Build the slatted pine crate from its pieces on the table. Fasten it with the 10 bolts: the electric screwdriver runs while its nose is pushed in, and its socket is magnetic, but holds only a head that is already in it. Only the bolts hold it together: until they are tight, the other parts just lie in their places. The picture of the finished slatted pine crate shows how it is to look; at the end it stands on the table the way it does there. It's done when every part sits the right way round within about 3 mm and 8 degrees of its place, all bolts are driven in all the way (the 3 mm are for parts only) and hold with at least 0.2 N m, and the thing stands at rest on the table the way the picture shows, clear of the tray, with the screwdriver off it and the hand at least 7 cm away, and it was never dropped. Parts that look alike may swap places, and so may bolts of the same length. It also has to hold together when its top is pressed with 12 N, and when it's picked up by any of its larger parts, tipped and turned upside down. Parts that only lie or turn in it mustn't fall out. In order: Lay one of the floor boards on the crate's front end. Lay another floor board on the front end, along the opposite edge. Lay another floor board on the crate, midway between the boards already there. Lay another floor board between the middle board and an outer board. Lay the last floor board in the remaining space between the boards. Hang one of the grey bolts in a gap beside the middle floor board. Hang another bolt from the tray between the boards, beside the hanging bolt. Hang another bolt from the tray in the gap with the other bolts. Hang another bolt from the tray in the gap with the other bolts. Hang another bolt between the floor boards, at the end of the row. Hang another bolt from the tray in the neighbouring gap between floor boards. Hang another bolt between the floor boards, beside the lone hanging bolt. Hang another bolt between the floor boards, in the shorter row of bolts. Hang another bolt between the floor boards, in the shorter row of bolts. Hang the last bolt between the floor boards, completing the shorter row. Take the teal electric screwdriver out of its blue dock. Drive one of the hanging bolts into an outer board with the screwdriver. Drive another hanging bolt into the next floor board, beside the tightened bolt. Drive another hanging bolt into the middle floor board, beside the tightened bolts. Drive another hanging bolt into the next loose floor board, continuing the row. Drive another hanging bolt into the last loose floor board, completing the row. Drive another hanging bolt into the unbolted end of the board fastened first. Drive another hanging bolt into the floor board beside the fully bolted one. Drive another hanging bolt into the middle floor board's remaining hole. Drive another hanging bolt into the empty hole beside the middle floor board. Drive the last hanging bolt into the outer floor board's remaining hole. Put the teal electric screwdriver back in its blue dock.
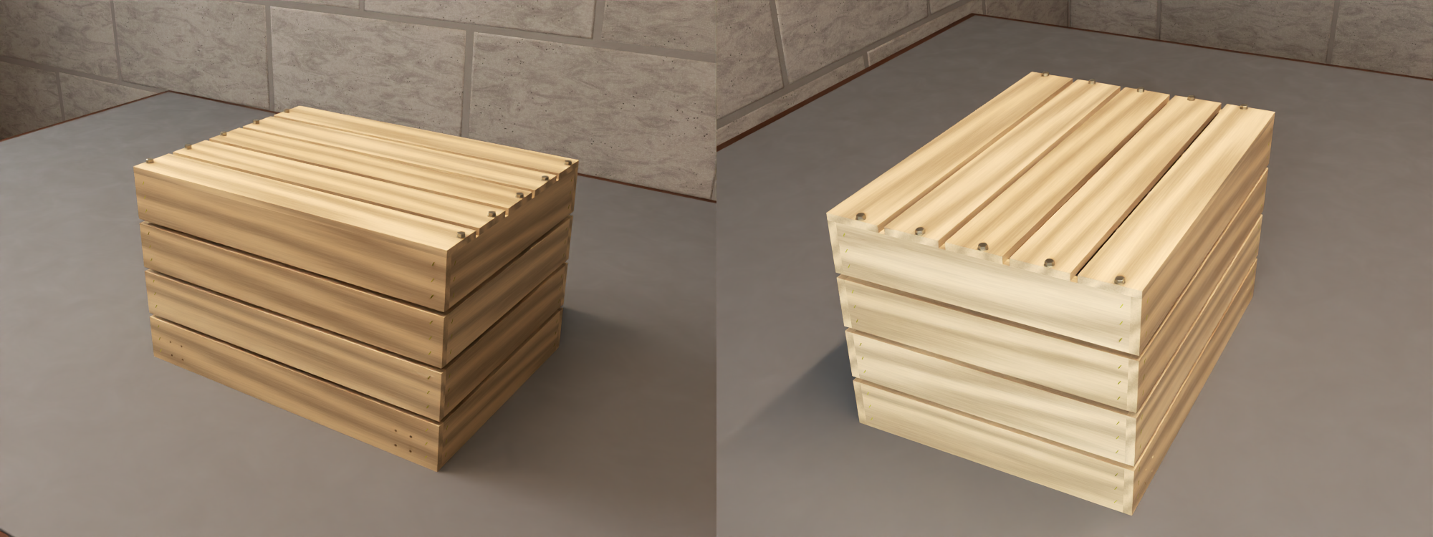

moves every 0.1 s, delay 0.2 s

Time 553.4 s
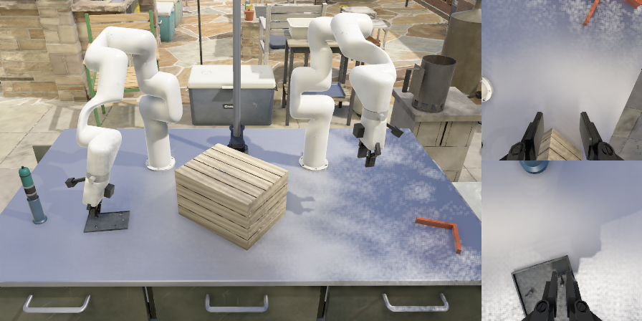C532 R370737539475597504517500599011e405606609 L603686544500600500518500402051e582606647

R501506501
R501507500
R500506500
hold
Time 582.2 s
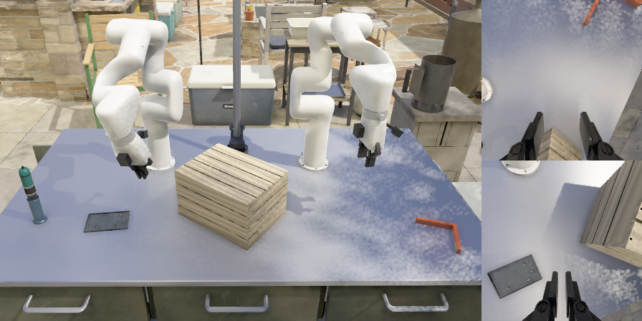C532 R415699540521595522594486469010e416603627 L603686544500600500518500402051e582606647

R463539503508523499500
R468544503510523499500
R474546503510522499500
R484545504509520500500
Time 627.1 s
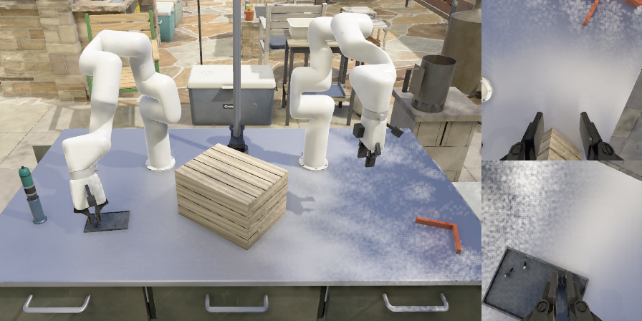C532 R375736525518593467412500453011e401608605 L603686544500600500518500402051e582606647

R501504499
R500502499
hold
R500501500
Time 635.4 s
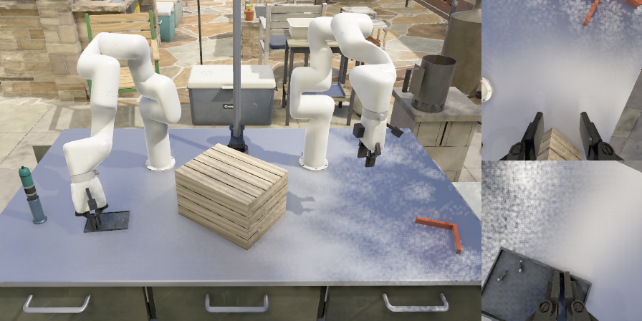C532 R375739524518593467412500453006e399609603 L603686544500600500518500402051e582606647

R507480500500490505500
R515478502500480509500
R521475501500474511500
R524476503500471512500
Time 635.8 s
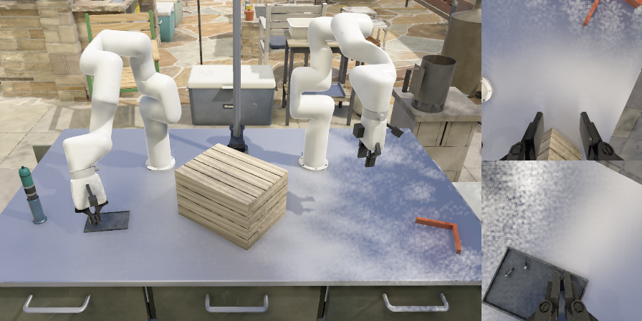C532 R376734524517593468415497447006e402607607 L603686544500600500518500402051e582606647

R527477504500470512500
R529478505501469512500
R529480506502469511500
R528481506502470510500
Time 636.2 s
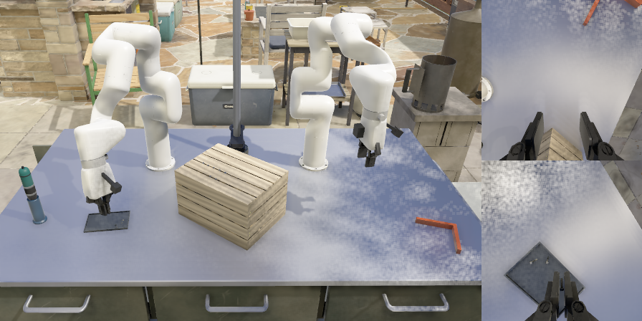C532 R386724525512596474446484418006e410604618 L603686544500600500518500402051e582606647

R529480506503469510500
R529479505503468510500
R527480505504469509500e511501516
R529479506504468508500
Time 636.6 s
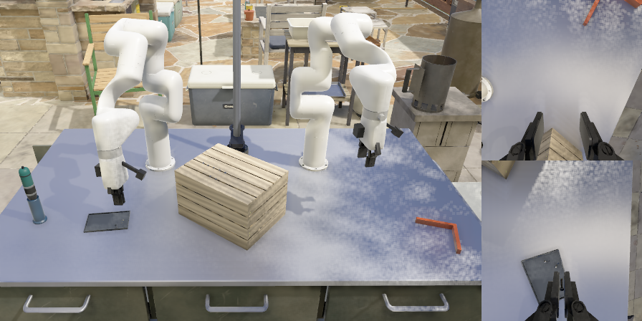C532 R399715528506598481493481402006e416603628 L603686544500600500518500402051e582606647

R528480506505469507500
R529482506505469507500
R529483506505469506500
R530483505506469506500
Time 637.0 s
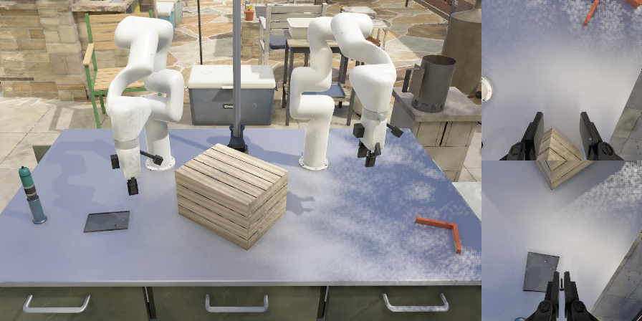C532 R411706531500599488541489410006e420604635 L603686544500600500518500402051e582606647

R530482505507469505500
R533481504507468505500
R531482504507469504500
R533484505508468504500
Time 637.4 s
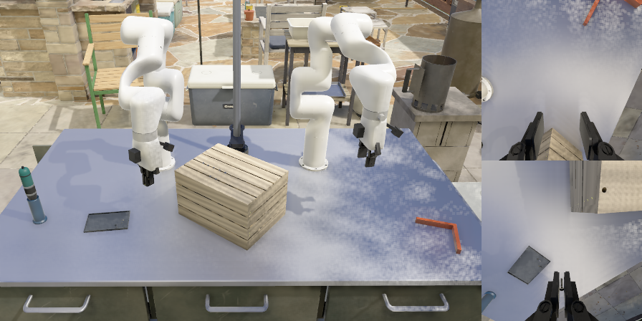C532 R425699533495600495579501439006e420604637 L603686544500600500518500402051e582606647

R531484504508469503500
R532484504509469503500
R532486505509469502500
R532488505509469502500
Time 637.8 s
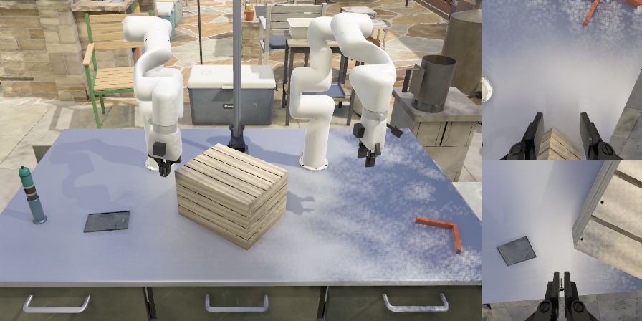C532 R438691535489599502598511483006e419604634 L603686544500600500518500402051e582606647

R531489505510469501500
R534490507511469501500
R535493507511469500500
R534499506511470499500
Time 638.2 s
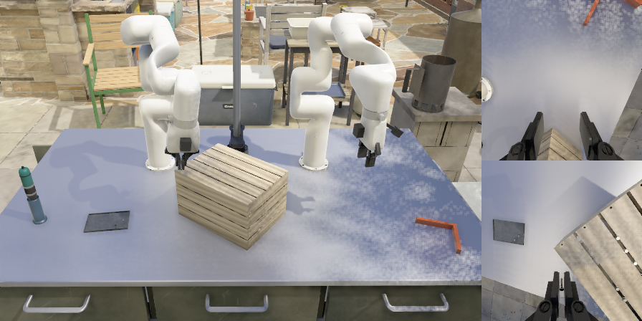C532 R452685537484598509594512532006e419604627 L603686544500600500518500402051e582606647

R526508505510473499500
R517516504508478499500
R507516502505488499500
R503511501
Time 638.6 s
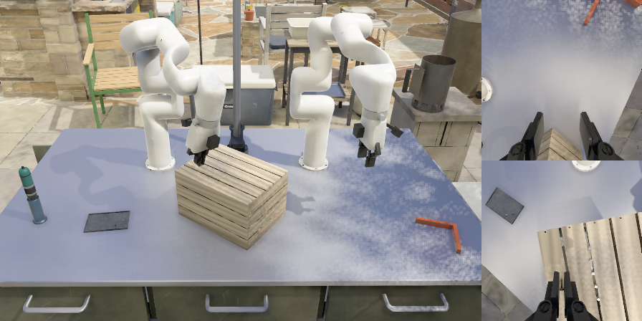C532 R466685540478596516570504571006e421605616 L603686544500600500518500402051e582606647

R499505499
R499502500500500500500
hold
R500499500
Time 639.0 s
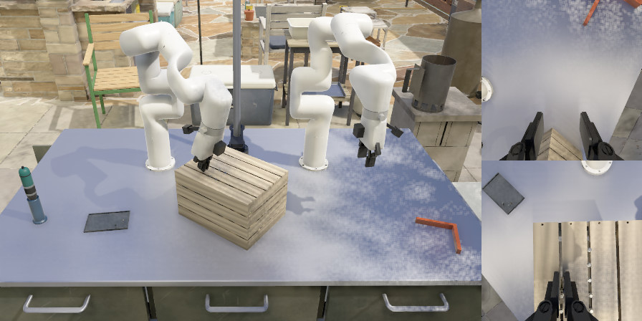C532 R468690540477596518562500578006e421605613 L603686544500600500518500402051e582606647

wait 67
R500501500
R500504499
R500506499
R500506500
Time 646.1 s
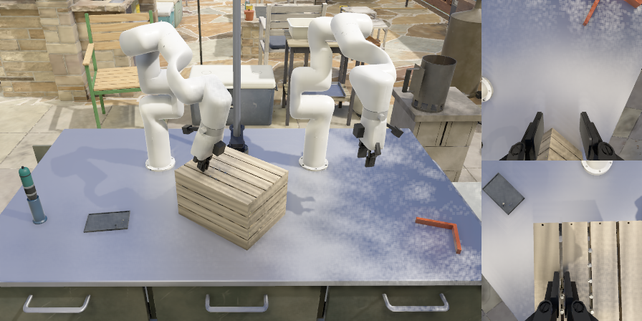C532 R468690540477596518562500578006e421605613 L603686544500600500518500402051e582606647

R500504500
R499504500
R499503500
hold
